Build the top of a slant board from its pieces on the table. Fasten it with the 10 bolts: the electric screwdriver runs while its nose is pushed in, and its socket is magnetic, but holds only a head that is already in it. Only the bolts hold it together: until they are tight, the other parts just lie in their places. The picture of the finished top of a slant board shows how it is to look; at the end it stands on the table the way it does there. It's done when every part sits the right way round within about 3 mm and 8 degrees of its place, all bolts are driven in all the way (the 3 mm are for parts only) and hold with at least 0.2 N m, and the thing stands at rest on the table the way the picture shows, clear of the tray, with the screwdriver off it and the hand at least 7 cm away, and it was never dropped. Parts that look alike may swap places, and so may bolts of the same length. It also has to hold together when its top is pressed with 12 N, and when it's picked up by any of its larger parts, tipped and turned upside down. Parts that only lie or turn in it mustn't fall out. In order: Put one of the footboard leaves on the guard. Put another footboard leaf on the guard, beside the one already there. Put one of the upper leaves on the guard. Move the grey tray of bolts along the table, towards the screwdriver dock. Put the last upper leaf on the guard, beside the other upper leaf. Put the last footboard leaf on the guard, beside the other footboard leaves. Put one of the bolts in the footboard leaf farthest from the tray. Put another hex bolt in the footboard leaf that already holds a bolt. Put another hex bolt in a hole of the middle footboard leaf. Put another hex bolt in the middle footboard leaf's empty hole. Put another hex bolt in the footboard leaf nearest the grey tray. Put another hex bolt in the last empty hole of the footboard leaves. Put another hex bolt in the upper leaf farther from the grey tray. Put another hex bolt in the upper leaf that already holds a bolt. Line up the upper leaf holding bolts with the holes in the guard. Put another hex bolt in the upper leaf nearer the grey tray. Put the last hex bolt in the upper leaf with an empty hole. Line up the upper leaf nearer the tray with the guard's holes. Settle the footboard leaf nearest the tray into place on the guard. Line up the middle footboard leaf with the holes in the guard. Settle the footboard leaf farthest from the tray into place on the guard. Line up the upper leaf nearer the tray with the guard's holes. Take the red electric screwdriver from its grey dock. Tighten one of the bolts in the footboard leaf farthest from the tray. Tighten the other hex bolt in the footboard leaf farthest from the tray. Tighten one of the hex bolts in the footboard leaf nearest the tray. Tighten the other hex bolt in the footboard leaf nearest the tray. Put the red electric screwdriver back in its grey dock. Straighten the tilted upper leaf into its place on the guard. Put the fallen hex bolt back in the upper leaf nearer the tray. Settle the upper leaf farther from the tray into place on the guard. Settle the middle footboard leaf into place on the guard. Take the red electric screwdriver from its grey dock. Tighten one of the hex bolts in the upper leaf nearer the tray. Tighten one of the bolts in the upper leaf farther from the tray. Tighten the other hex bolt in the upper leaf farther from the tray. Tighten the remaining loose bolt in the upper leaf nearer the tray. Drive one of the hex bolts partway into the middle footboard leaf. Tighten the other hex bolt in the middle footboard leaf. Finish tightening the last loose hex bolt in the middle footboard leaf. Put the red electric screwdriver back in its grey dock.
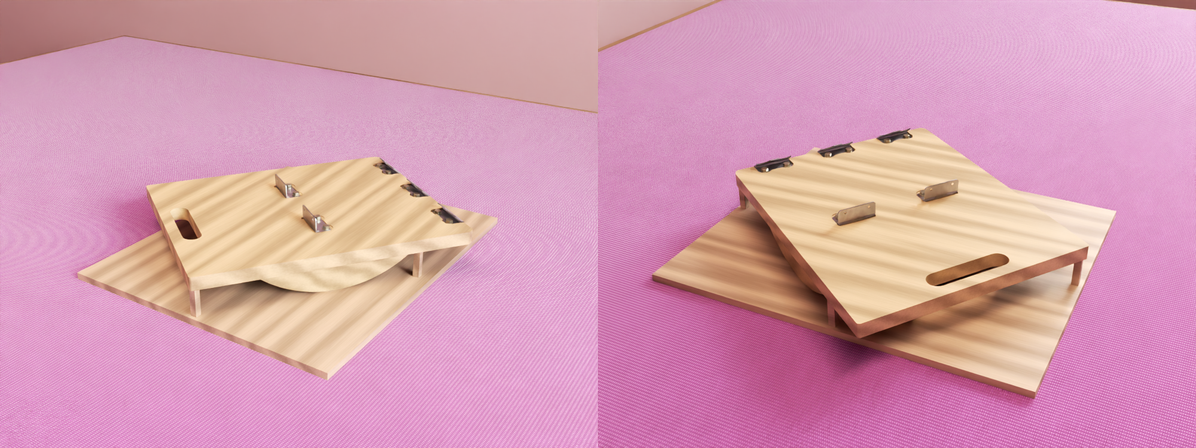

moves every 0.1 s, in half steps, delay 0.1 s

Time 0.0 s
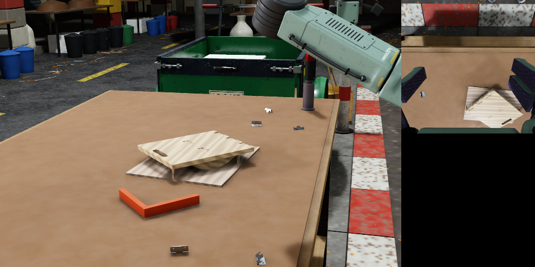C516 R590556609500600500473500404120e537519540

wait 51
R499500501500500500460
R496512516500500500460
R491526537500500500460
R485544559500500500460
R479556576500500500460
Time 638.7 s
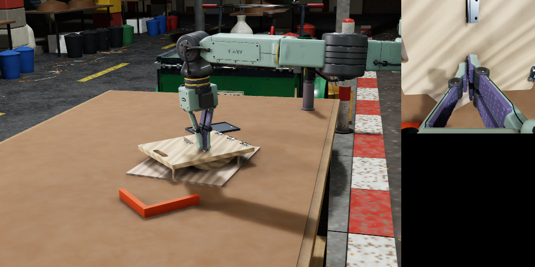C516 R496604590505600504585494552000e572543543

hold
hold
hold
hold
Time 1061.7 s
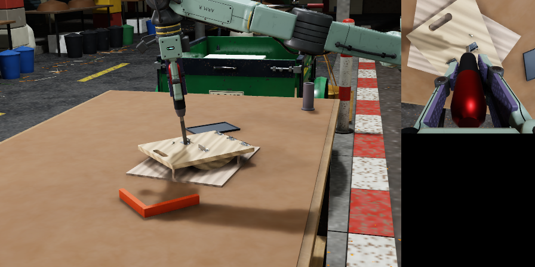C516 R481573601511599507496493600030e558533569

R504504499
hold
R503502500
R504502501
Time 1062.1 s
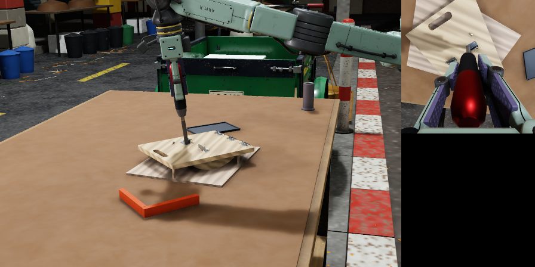C516 R482573601512599507496493600030e558533568

hold
hold
hold
R499502499
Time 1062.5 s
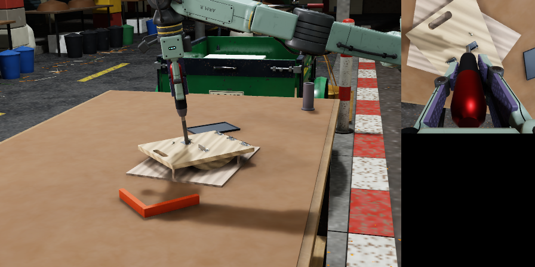C516 R482573601511599507496493600030e558533568

R496502496
R500494500497500503500
R508482506493500510500
R515472510490500515500
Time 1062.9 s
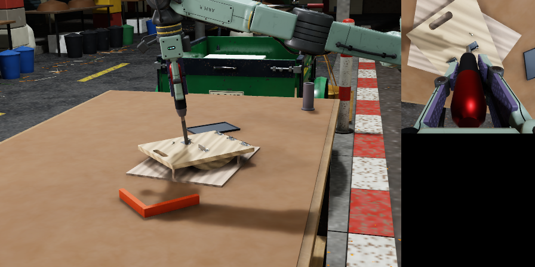C516 R482572601511599506496494600030e558533568

R520466512491500517500
R515476510493500513500
hold
hold
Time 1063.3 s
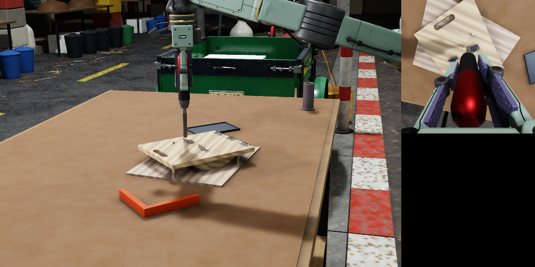C516 R485567603500600500496500600030e562528562

hold
R500496500
hold
hold
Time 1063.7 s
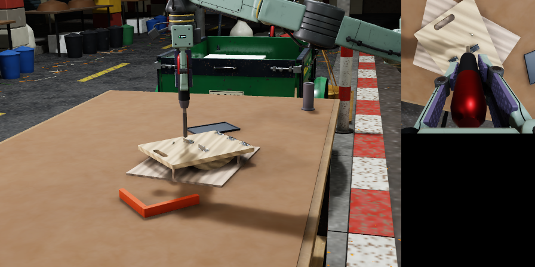C516 R485567603501600500496500600030e562528562

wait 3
R513498507
R529498519
R539498523
R542498523
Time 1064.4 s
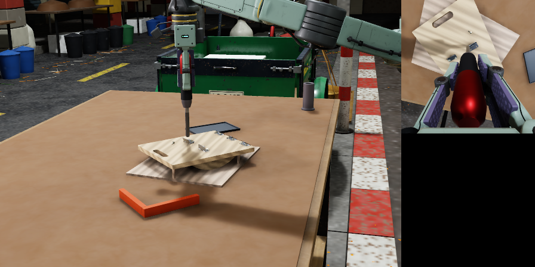C516 R488567605500600500496500600030e563528561

R529498516
R513496507
hold
R501498501
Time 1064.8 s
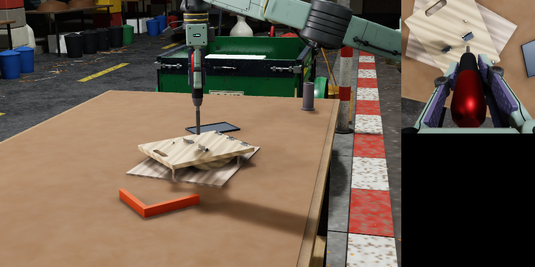C516 R494567608500600500496500600030e565528557

hold
hold
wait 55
R503498503
R513498513
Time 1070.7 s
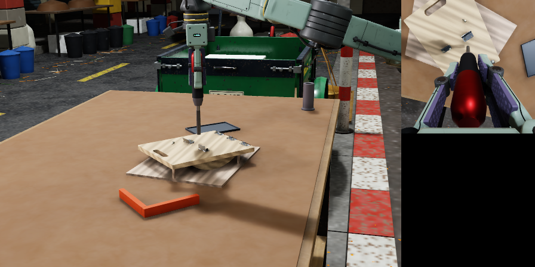C516 R494567608501600500496500600030e565528558

R524498527
R540496544
R553498557
R557500562
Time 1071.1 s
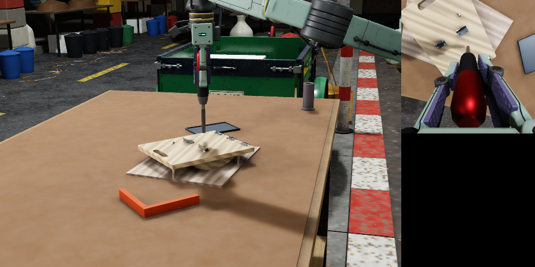C516 R499567614500600500496500600030e566527557

R553500557
R539498543
R525496529
R511496514
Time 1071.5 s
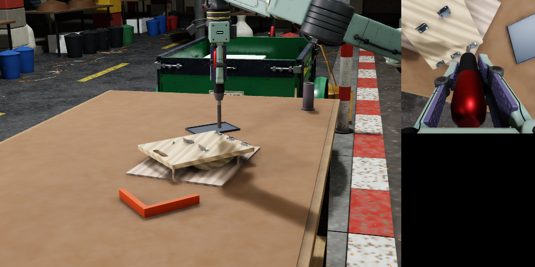C516 R510568625500600500496500600030e566526558

R504498504
hold
hold
R500498500
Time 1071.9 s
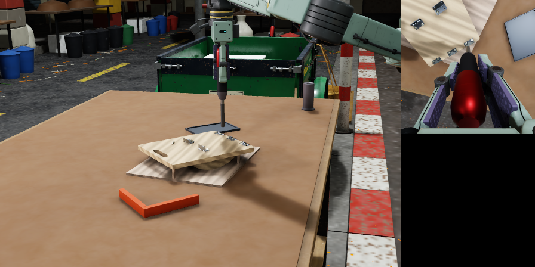C516 R511567627501600500496500600030e566526558

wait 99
R503498494
R513498479
R526498458
R540498435e540510438
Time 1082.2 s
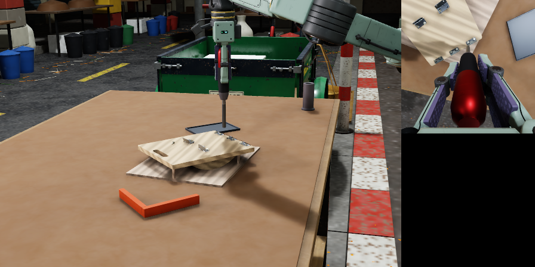C516 R513567624500600500496500600030e567526556

R549498419
R549498416
R548498420
R536498440e556488457
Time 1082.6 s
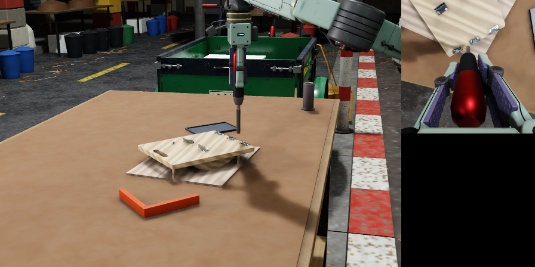C516 R522567608500600500496500600030e577528542

R526498458e547472474
R512496480
hold
hold
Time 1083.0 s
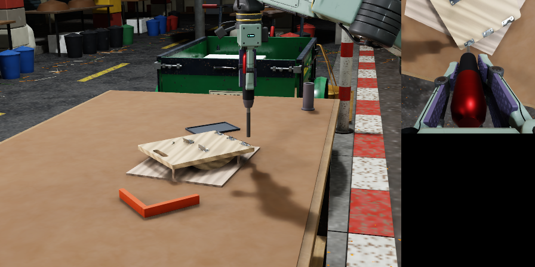C516 R527567600500600500496500600030e587525535

hold
hold
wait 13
R497502503
R489508508
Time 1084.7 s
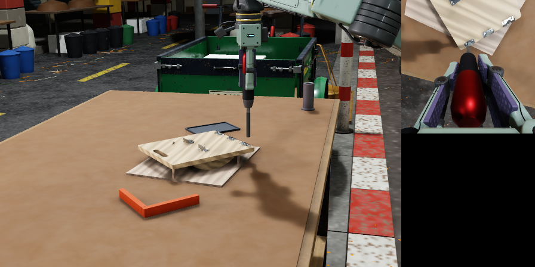C516 R527567600501600500496500600030e586525535

R481514510
R479514510
R486510508
R493504504
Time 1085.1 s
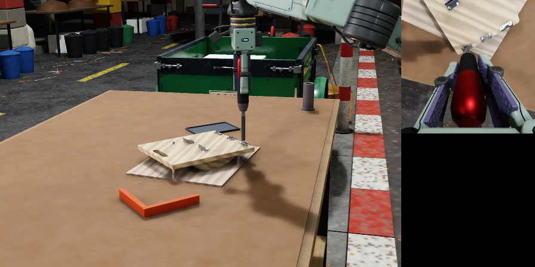C516 R523570602501600500496500600030e584526537

hold
hold
hold
hold
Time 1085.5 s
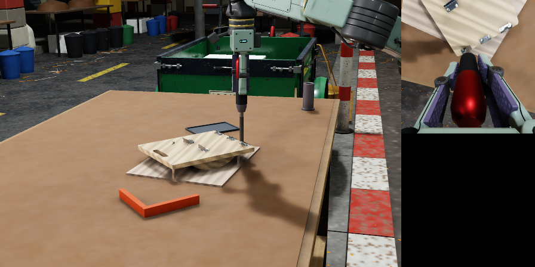C516 R523571603501600500496500600030e583526538

hold
hold
hold
hold
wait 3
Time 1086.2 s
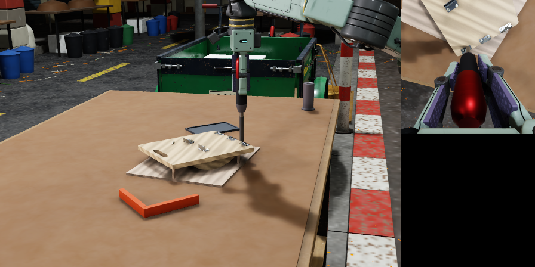C516 R523571603501600500496500600030e583526538

hold
hold
hold
hold
hold
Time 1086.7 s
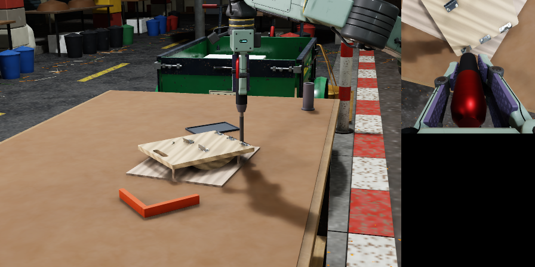C516 R523571603501600500496500600030e583526538

hold
hold
hold
hold
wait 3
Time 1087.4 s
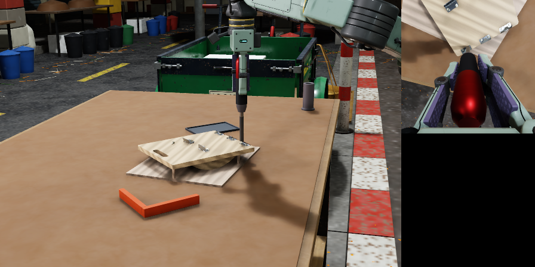C516 R523571603501600500496500600030e583526538

hold
hold
hold
hold
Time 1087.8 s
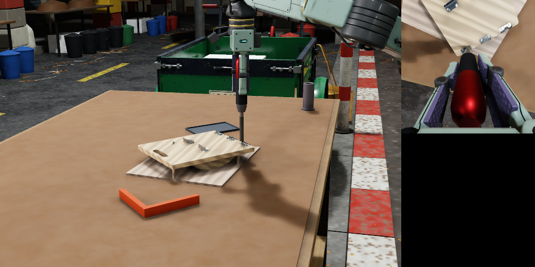C516 R523571603501600500496500600030e583526538

hold
hold
hold
hold
hold
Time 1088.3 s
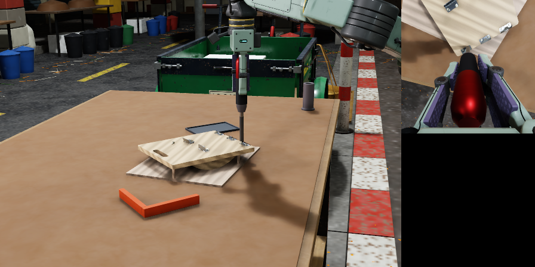C516 R523571603501600500496500600030e583526538

hold
hold
hold
hold
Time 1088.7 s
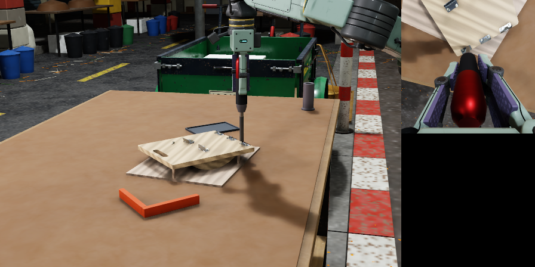C516 R523571603501600500496500600030e583526538

hold
hold
hold
hold
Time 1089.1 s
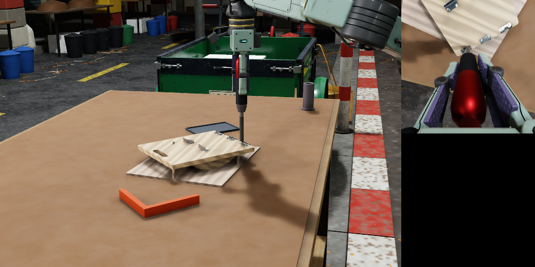C516 R523571603501600500496500600030e583526538

hold
hold
hold
hold
hold
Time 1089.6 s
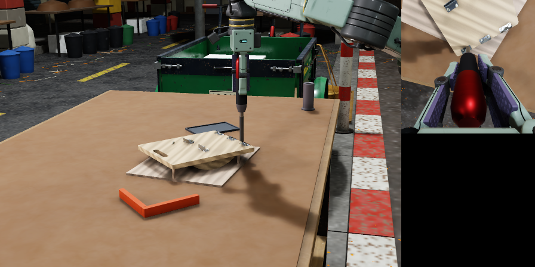C516 R523571603501600500496500600030e583526538

hold
hold
hold
hold
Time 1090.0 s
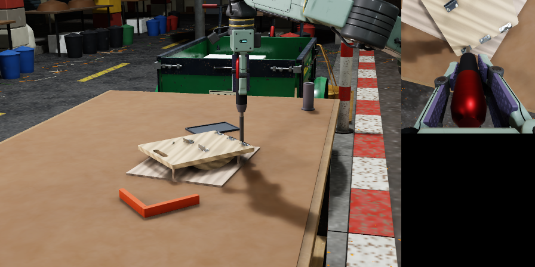C516 R523571603501600500496500600030e583526538

hold
hold
hold
hold
hold
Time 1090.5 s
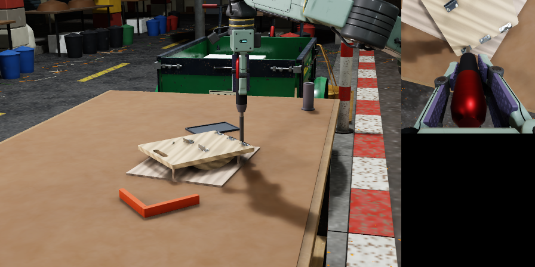C516 R523571603501600500496500600030e583526538

hold
hold
hold
hold
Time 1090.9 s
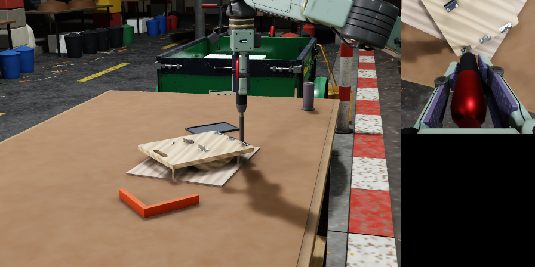C516 R523571603501600500496500600030e583526538

hold
hold
R499502501
R499504501
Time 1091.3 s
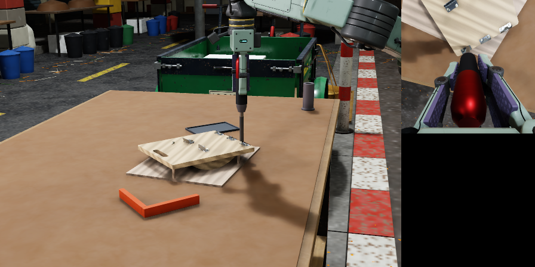C516 R523571603501600500496500600030e583526538

R500504500
hold
R501500499
R500500500
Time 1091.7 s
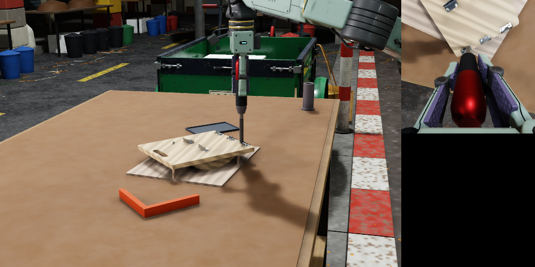C516 R523572603501600500496500600030e583526538

R500500500
hold
hold
hold
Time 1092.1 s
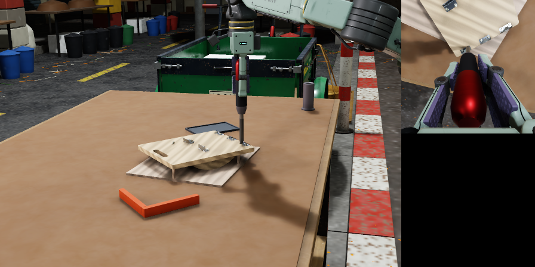C516 R523572603501600500496500600030e583527537

hold
hold
hold
hold
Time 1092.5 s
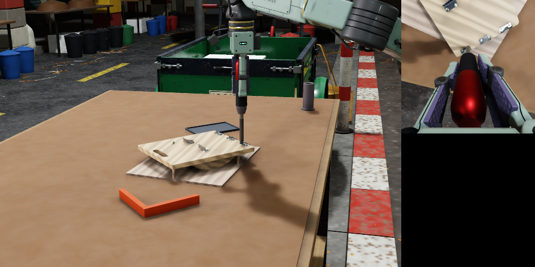C516 R523572603501600500496500600030e583527537

hold
hold
hold
hold
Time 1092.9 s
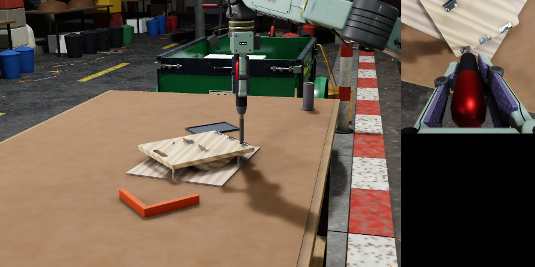C516 R523572603501600500496500600030e583527537

hold
hold
hold
R501500499
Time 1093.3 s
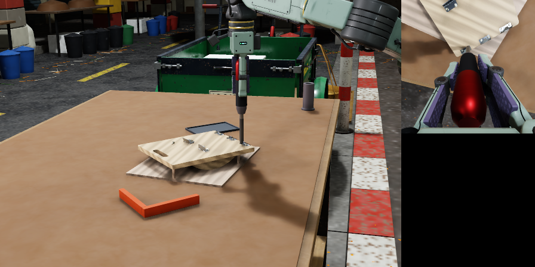C516 R523572603501600500496500600030e583527537

R501502499
hold
hold
hold
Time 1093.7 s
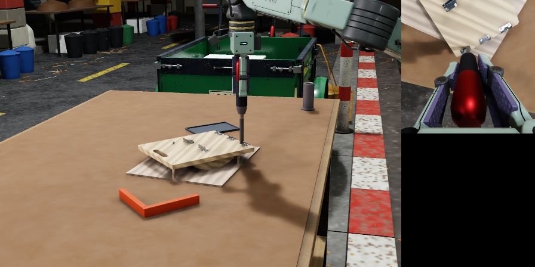C516 R523572603500600501496499600030e583527537

hold
hold
hold
hold
hold
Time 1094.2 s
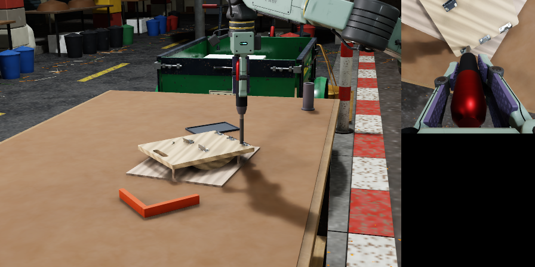C516 R523572603500600501496499600030e583527537

hold
hold
R499502499
hold
